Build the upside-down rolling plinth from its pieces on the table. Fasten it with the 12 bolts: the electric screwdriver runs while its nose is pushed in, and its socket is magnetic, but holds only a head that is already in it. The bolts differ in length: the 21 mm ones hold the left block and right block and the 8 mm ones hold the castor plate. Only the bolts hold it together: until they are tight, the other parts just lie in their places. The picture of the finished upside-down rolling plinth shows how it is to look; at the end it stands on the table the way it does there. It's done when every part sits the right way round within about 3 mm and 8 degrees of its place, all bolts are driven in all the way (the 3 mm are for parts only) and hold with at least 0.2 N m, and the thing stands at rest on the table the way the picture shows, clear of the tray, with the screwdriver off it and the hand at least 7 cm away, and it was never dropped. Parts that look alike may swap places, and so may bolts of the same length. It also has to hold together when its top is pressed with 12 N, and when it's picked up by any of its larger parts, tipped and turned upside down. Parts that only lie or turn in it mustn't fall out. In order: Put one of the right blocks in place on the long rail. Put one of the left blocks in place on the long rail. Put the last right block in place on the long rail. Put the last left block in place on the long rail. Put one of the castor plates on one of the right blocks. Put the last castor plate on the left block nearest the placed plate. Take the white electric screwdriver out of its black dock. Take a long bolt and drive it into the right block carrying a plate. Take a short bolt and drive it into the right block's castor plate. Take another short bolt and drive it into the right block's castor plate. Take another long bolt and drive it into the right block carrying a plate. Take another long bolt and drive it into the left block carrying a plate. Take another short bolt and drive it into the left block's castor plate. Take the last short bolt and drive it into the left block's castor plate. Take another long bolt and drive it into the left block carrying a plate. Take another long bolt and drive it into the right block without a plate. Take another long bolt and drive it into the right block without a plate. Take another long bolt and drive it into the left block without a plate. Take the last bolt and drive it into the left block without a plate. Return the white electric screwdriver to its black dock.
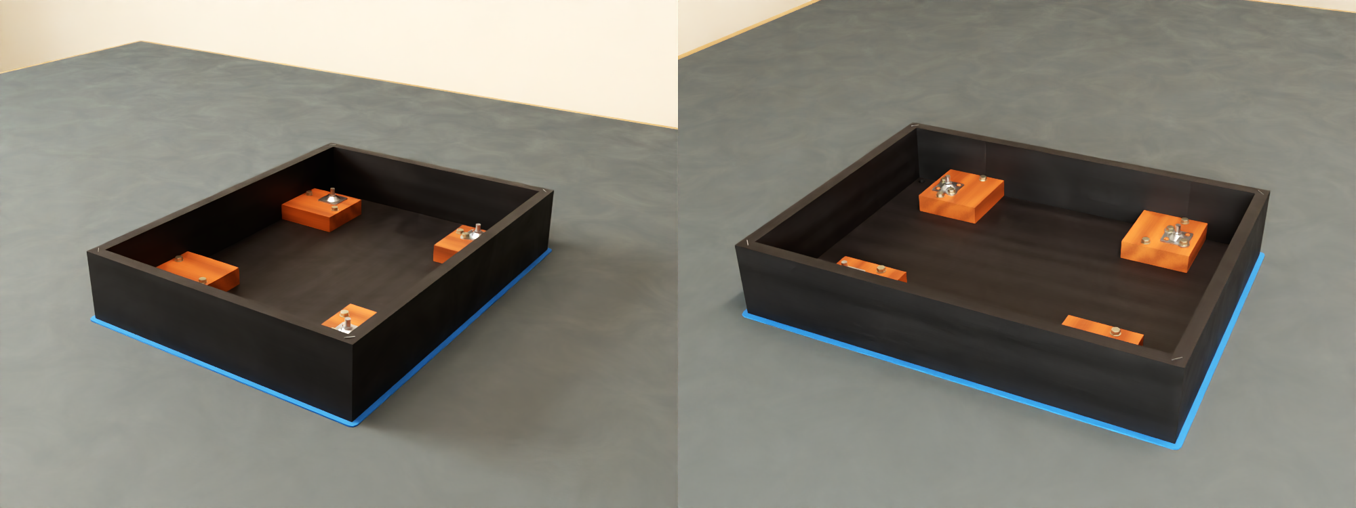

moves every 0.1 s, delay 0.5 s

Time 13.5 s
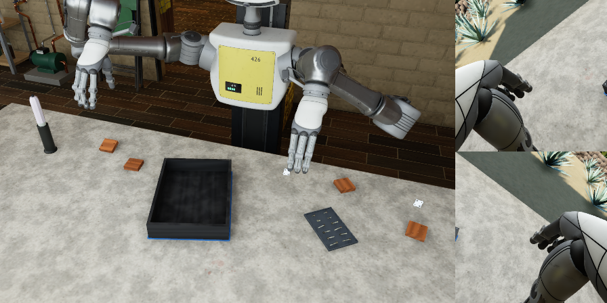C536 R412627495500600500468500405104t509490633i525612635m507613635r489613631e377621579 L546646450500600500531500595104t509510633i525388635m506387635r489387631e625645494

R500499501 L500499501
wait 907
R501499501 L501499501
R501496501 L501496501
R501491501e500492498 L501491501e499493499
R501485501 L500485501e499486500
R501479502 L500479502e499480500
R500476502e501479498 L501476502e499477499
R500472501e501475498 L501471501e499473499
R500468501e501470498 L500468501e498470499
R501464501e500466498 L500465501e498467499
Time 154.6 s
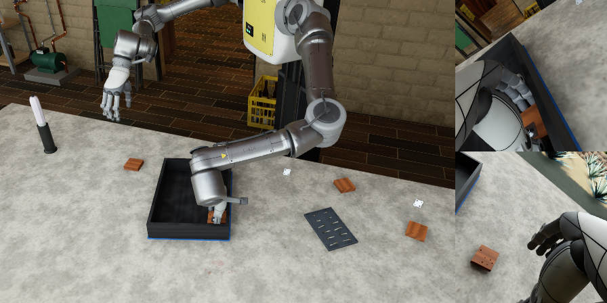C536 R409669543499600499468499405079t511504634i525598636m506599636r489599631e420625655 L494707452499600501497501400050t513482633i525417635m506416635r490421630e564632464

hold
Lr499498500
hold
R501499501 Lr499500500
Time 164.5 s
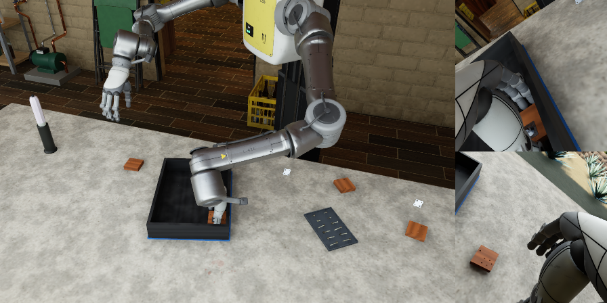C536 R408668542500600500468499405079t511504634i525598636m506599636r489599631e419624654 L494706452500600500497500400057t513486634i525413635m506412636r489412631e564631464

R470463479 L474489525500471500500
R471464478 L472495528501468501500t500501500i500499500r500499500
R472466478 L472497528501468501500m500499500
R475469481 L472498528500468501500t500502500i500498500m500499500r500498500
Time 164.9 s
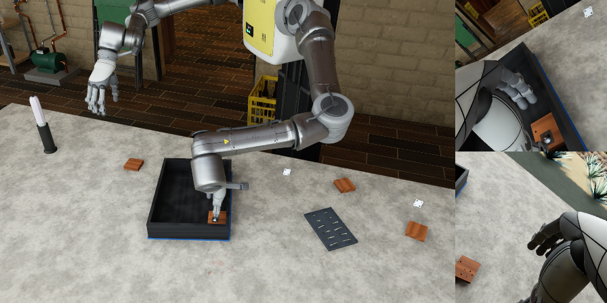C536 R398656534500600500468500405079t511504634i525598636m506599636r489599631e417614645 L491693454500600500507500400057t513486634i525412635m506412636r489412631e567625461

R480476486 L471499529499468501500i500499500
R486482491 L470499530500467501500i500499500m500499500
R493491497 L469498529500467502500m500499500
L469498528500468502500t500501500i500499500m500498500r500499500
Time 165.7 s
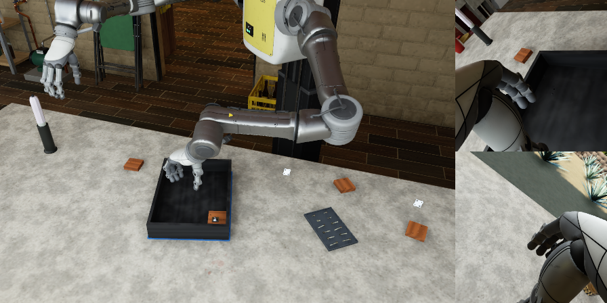C536 R378634519500600500468500405079t511504634i525598636m506599636r489599631e420596623 L467690476501600500584499446061t512488634i525411635m506410635r489410631e573630464

L470498529499468501500m500499500
L469498529499468500500t500501500i500499500m500499500r500498500
L468497528499468500500m500499500
L469497528498468500500t500501500i500499500m500498500
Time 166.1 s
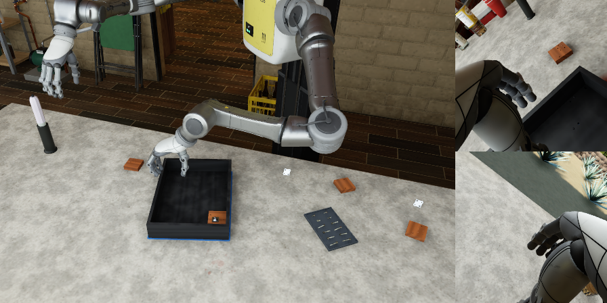C536 R378634519500600500468500405079t511504634i525598636m506599636r489599631e420597623 L454689487501600501599499490064t512489634i525409635m506409635r489409631e565645471

L469497529498468500500t500501500i500499500m500499500
L469497529499468499500t500502500i500499500m500499500r500499500
L468498529499468499500i500499500m500499500
L468498529498468500500i500498500r500498500e442499546
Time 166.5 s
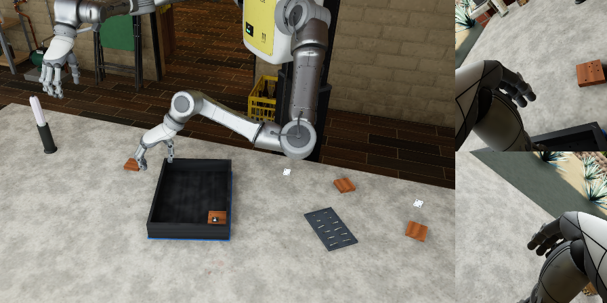C536 R378634519500600500468499405079t511504634i525598636m506599636r489599631e420597623 L441688499500600501593500537066t512490634i525408635m506408635r489407631e547660486

L469498529498468500500i500499500m500499500
L471503528499470499500t500501500i500499500m500499500
L478516522499476499500
L487527516499484500500
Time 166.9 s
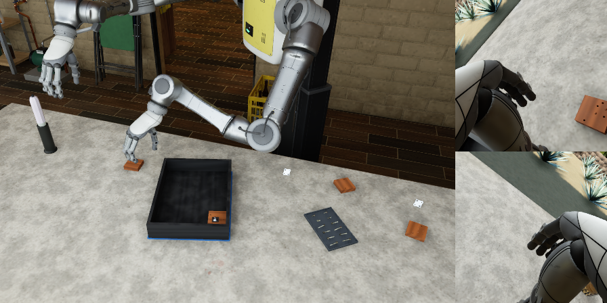C536 R378634519500600500468499405079t511504634i525598636m506599636r489599631e420597623 L428687510500600501566499575069t512492634i525407635m506407635r489406631e524666505

L495529508499492500500
L500523503
L502512500
hold
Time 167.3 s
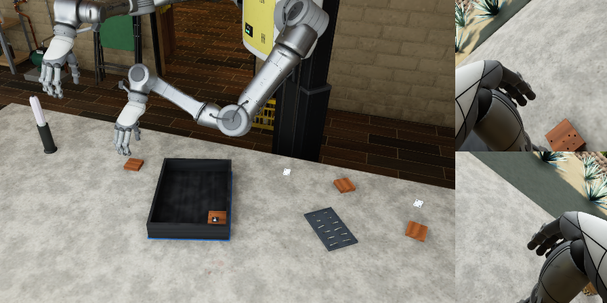C536 R378634520500600499468499405079t511504634i525598636m506599636r489599631e420597623 L415690521501600501529499596071t512493634i525406635m506406635r489405631e505664523

hold
hold
hold
hold
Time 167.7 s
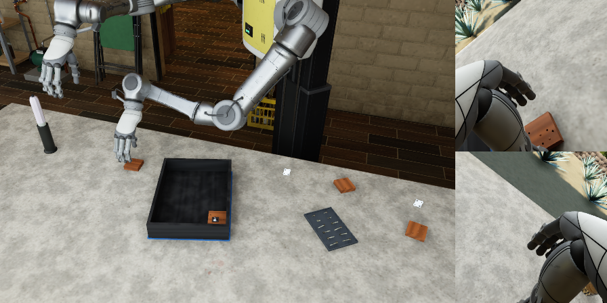C536 R378634520500600499468499405079t511504634i525598636m506599636r489599631e419597624 L414700523501600500522500598071t512493634i525406635m506406635r489405631e504665528

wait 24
L501504500
L501510500t500499500i500501500m500501500r500501500e500499498
L502515500
L502517500t500498500
L502517500r500503500
L501513500t500491500i499505500m500502500
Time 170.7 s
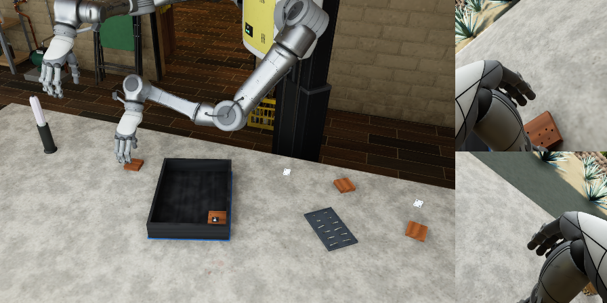C536 R378634520500600499468499405079t511504634i525598636m506599636r489599631e420597623 L414700523501600500522500597071t512493634i525406635m506406635r489405631e504665529

L502508500t501483499i499510500m500505499
Lt501477497i499513499m500508499
Lt499505500i500498500m500501500
Lt499506501i501499500m500500501r500501500
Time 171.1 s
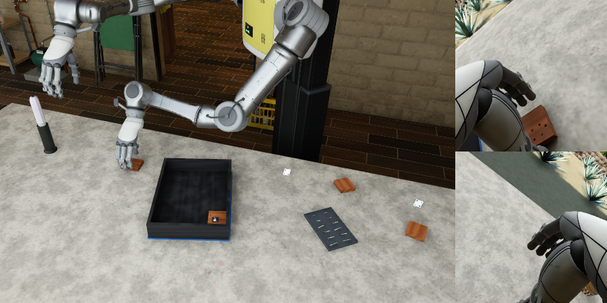C536 R378634520500600499468499405079t511504634i525598636m506599636r489599631e420597623 L414708523501600500522500597069t512491634i525406635m506406635r489406631e506666529

Lt500498500i500504500m500501500r500505500
Lt501482497i500511499m500505499r500508500
Lt502472494i499515498m500508499r500508500
Lt502475494i499515498m500507499
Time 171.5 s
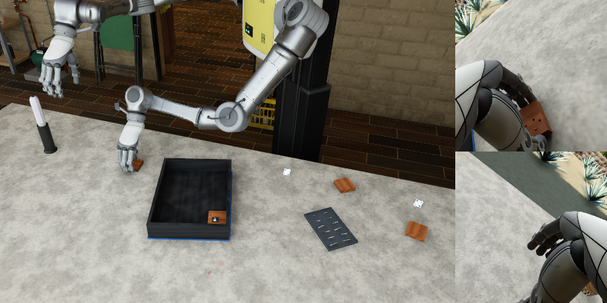C536 R378634520500600499468499405079t511504634i525598636m506599636r489599631e420597623 L414710523501600500522500597049t514478633i524413635m506412635r489408631e506667529

Lt502475494i499517497m500507499
Lt502475494m500507499
Lt502475494
Lt502475494
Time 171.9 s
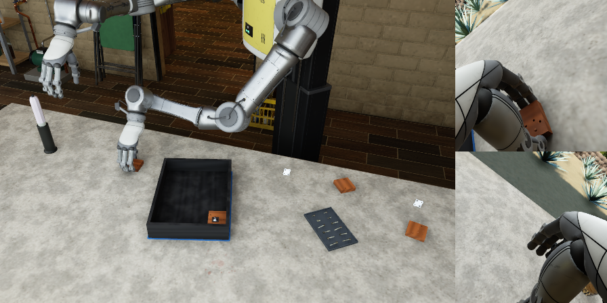C536 R378634520500600499468499405079t511504634i525598636m506599636r489599631e420597623 L414710523501600500522500597047t514478633i525415635m506413635r489413631e506667529

Lt502475494
Lt502475494
Lt502475494
Lt502475494
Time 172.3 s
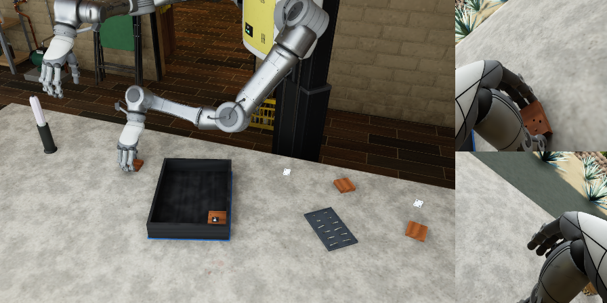C536 R378634520500600499468499405079t511504634i525598636m506599636r489599631e420597623 L414710523501600500522500597046t514478634i525416635m507415635r489414631e506667529

L501497500t502475494
L501489501t501475494
L501478500t501475494
L502465499500503501500t501475494
L504459495500507501500t501475494
L510466487499516500500t501475494
L515478480499525500500t501475494e523500459
L518489476500530500500t501475494
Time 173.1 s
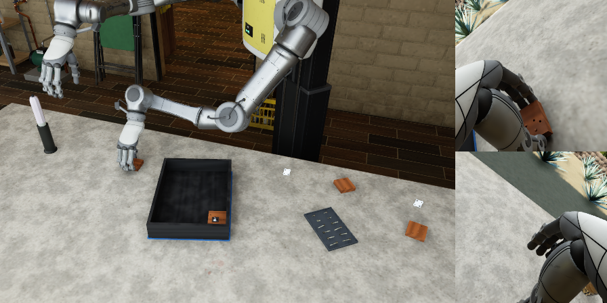C536 R378634520500600499468499405079t511504634i525598636m506599636r489599631e420597623 L414707523501600500522500597046t514478634i525416635m507415635r489414631e506666529

L519496474501531499500t501475494
L519499474501531499500t501475494
L518498475500531500500t501475494e538490456
L517498475500531501500t501475494
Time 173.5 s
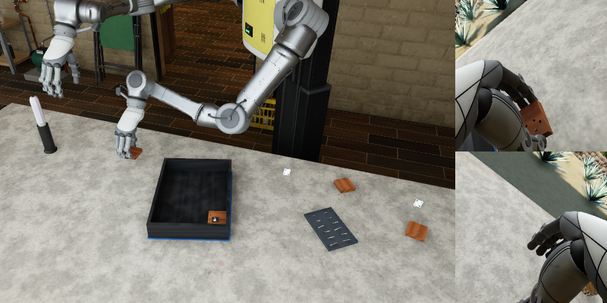C536 R378634520500600499468499405079t511504634i525598636m506599636r489599631e420597623 L417693519500600499539501592046t514478634i525416635m507415635r489414631e511666517

L517498474501531500500t501475494
L517498474501531500500t501475494
L518499474501531500500t501475494
L519499474501531500500t501475494
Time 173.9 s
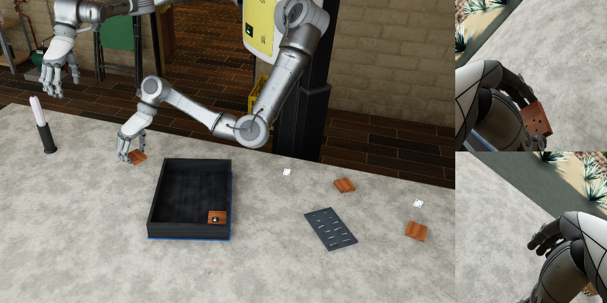C536 R378634519500600499468499405079t511504634i525598636m506599636r489599631e420597623 L424691508500600499575500566046t514478634i525416635m507415635r489414631e527664499

L519498475501531501500t501475494
L518497476501531501500t501475494
L517497476501531500500t501475494
L517498475501531499500t501475493
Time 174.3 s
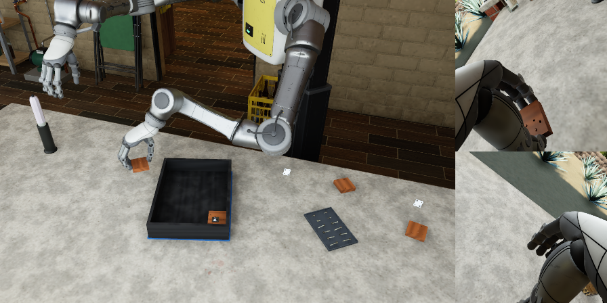C536 R378634519500600499468499405079t511504634i525598636m506599636r489599631e420597623 L430690498500600499595500531046t514478634i525416635m507415635r489414631e538658486

L518498474501531499500t501475493
L518498475501530500500t501475494
L517497476501530500500t501475494
L516497476501531500500t501475494
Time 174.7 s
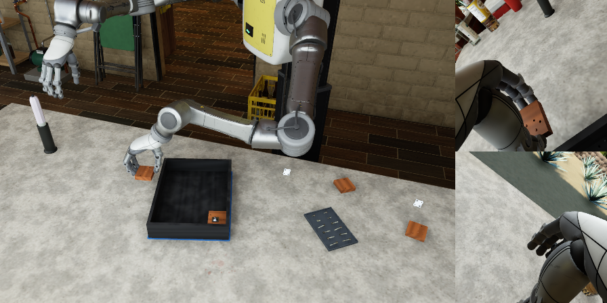C536 R378634519500600500468499405079t511504634i525598636m506599636r489599631e420597623 L438690487499600498599500485046t514477634i525416635m507415635r489414631e549645472

L516498476501531499500t501475493
L516498476501531499500t501475493
L516497476501531499500t501475493
L516497475500531499500t501475494
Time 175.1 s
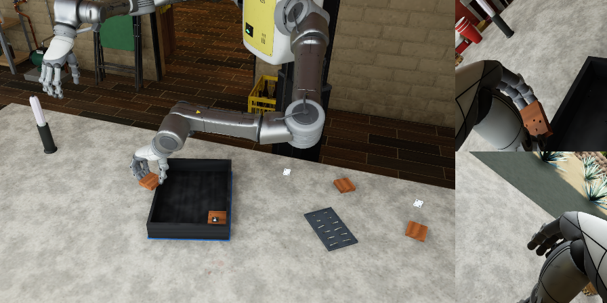C536 R378634519500600500468499405079t511504634i525598636m506599636r489599631e419597624 L446690475499600499579500438046t514477634i525416635m507415635r489414631e550630464

L516500477500530499500t501475494
L514510481500526499500t501475493
L511520486500520499500t501475493
L506525493499511499500t501475493
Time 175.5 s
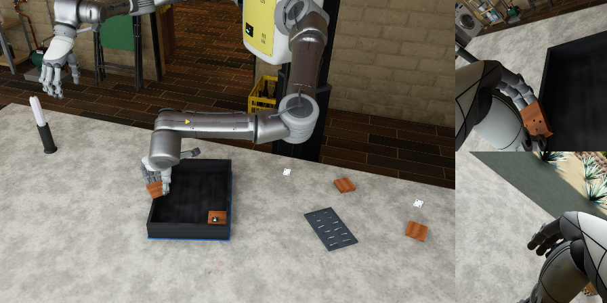C536 R378634519499600500468499405079t511504634i525598636m506599636r489599631e419597624 L452690464499600500543500410046t514477634i525416635m507415635r489414631e542627464

L501526498t501475494
L500524501t501475494
L500520501499500499500t501475493r501504499
L500511502t501475493
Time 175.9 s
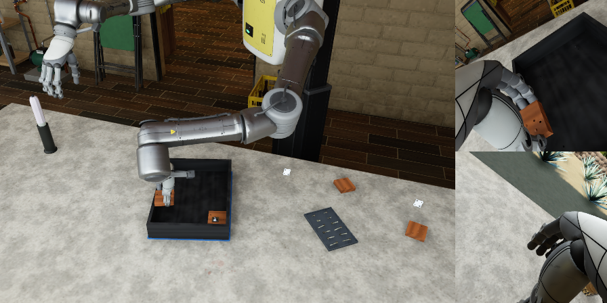C536 R378634519499600500468499405079t511504634i525598636m506599636r489599631e419597624 L458693455499600501503501400046t514477634i525416635m507415635r489414631e531626467

Lt501475493
Lt501475493
Lt501475493r500503500
Lt501475493i498516497m500507498
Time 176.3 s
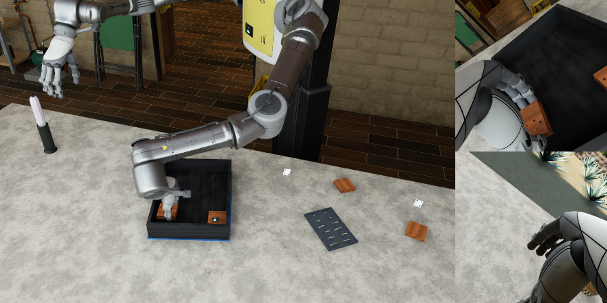C536 R378634519500600500468499405079t511504634i525598636m506599636r489599631e419597624 L458703453500600501497501400046t514477634i525416635m507415635r489414631e525629472

Lt501475493
Lt501475493
Lt501475494
Lt501475494
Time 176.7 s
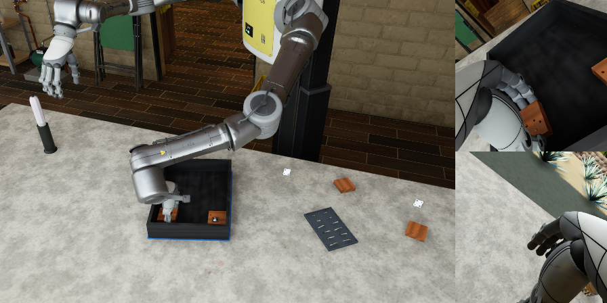C536 R378634519500600500468499405079t511504634i525598636m506599636r489599631e419597624 L458706453500600501497501400046t514477634i525416635m507415635r490415631e524630472

Lt501475494
Lt501475493
Lt501475493
Lt501475493
Lt501475494
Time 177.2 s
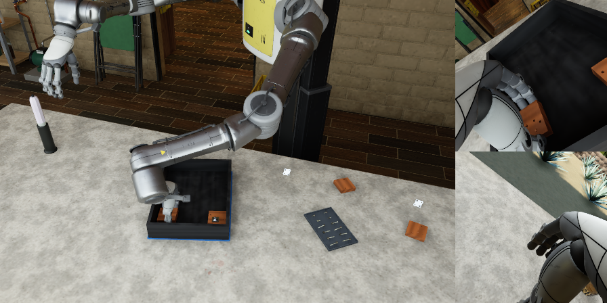C536 R378634519500600500468499405079t511504634i525598636m506599636r489599631e419597624 L458706453500600500497500400046t514477634i525416635m507415635r489415631e524630472

Lt501475494
Lt501475494
Lt501475493
Lt501475493
Lt501475493
Lt501475494i499516498
Lt500475494
Lt500475493
Lt501475493
Lt501475493
Lt501475493
Lt500475493r499503500
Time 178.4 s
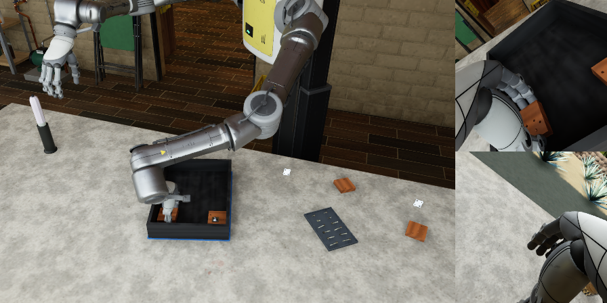C536 R378634519500600500468499405079t511504634i525598636m506599636r489599631e419597624 L458706453500600500497500400046t514477634i525416635m507415635r489415631e524630472

Lt500475493
Lt500475493
Lt500475493r500503500
Lt500475493
Lt500475493
Lt500475493
Lt500475493
Lt500475493
Lt500475493
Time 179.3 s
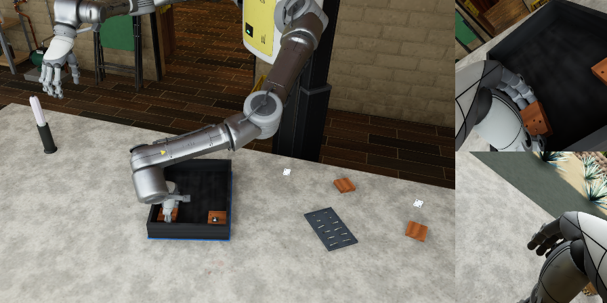C536 R378634519500600500468499405079t511504634i525598636m506599636r489599631e419597624 L458706453500600500497500400046t514477634i525416636m507415635r489415631e524630472

Lt500475494
Lt500475494
Lt500475493
Lt500475493
Lt500475493
Lt500475493
Lt500475493
Lt500475493
Lt500475494
Lt500475494
Lt500475494
Lt500475493
Lt500475493
Lt500475493
Lt500475493
Lt500475493
Lt500475494
Lt500475494
Lt500475494
Lt500475493
Lt500475493
Lt500475493
Lt500475493
Lt500475494
Lt500475494
Lt500475494
L499499501500499501500t500475493
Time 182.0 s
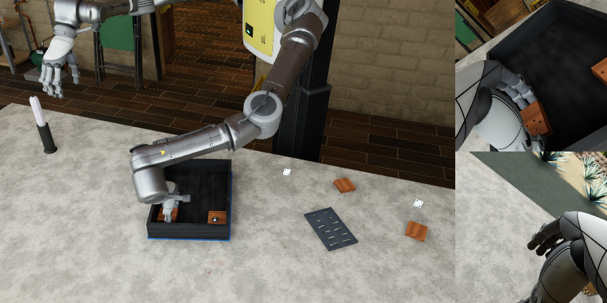C536 R378634519500600500468499405079t511504634i525598636m506599636r489599631e419597624 L458706453500600500497500400046t514477634i525416636m507415635r489415631e524630472

L495500501500498503500t500475493
L494501501500497504500t500475493
L496504502t500475493
L499504502t500487498i499508499m500503500r500502500
Lt500500501i500501500m500500501r500501500
Lt500501500i500499500m500499500r500499500
hold
Lt500500499i500499500m500499499r500498500
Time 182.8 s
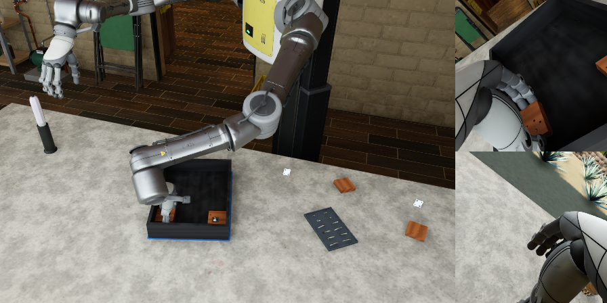C536 R378634519500600500468499405079t511504634i525598636m506599636r489599631e419597624 L456707453496600501500501400046t514477634i525416636m507415635r489415631e523631473

Li500499500m500498500
Lt500503500i500496500m500496500r500496500
Lt499503500
Li500498500m500499500r500498500
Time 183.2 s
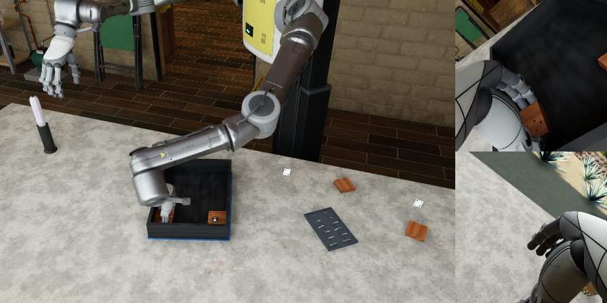C536 R378634519500600500468499405079t511504634i525598636m506599636r489599631e419597624 L456708453496600501500501400049t514480634i525415636m507414635r489414631e523631473

Lt499504500i500501500m500501500r500501500
Li500502500m500502500r500502500
Lm500502500
hold
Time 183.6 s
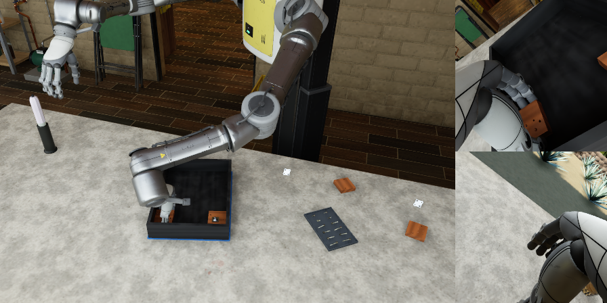C536 R378634519500600500468499405079t511504634i525598636m506599636r489599631e419597624 L456708453496600501500501400053t513481634i525412636m507411635r489411631e523631473

hold
hold
hold
hold
hold
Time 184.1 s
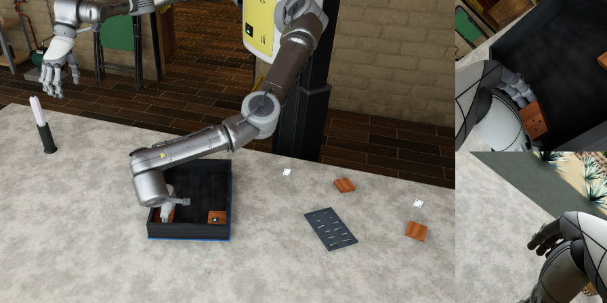C536 R378634519500600500468499405079t511504634i525598636m506599636r489599631e419597624 L456708453496600501500501400057t513486634i525413636m507412635r489412631e523631473

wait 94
L501494502
L501485502
L500474501
L500463502
L501458502e507482489
L502464502
L501475501
L501487501
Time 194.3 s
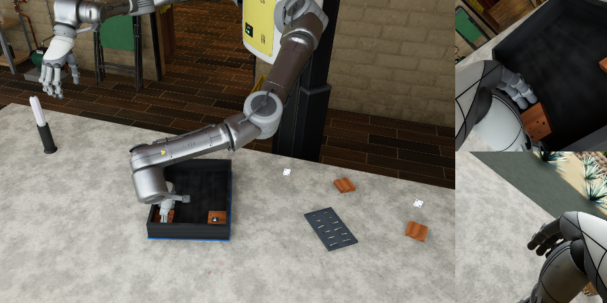C536 R378634519500600500468499405079t511504634i525598636m506599636r489599631e419597624 L455704453496600500500500400057t513486634i525413636m507412635r489412631e524630472

hold
L501499502
hold
hold
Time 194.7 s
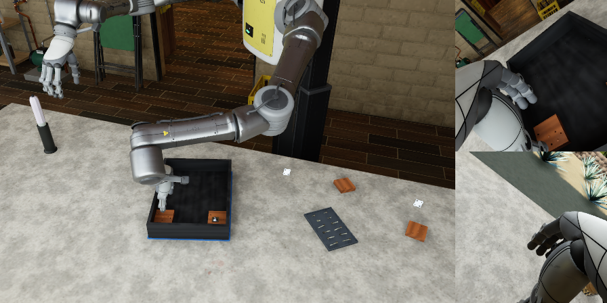C536 R378634519500600500468499405079t511504634i525598636m506599636r489599631e419597624 L455688453496600500500500400057t513486634i525413636m507412635r489412631e530623467

hold
hold
hold
hold
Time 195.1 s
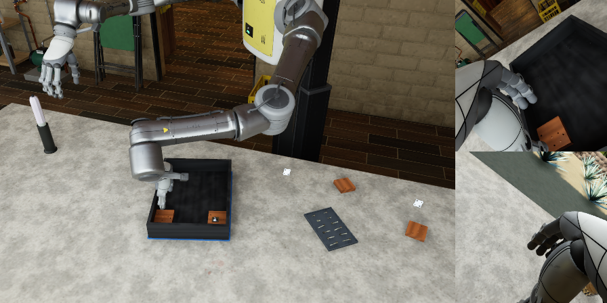C536 R378634519500600500468499405079t511504634i525598636m506599636r489599631e419597624 L456687453496600501500501400057t513486634i525413636m507412635r489412631e530623466

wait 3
Le493505505
Le492514509
Le491520512
Le490522513
L500499502e488520514
Le486519515
Le487514513
